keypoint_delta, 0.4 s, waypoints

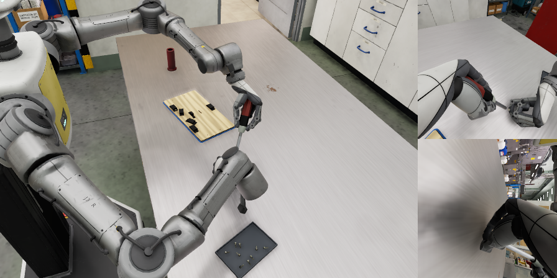R 79 784 701, 34 67 66, -89 0 46, 0, tips 19 46 122, 20 57 123, 7 48 69, -11 46 62. L 114 655 787, -26 78 -57, -96 -27 6, 19, tips 15 -32 134, 20 -67 135, 4 -66 133, -11 -46 60. Base. Camera 794, 0 67 74, 100 0 0

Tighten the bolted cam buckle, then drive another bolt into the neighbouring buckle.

Rt498504499i500496499m500500500r500500500 L496517488514505499486497501t496456479i502526489m501515493r500501500
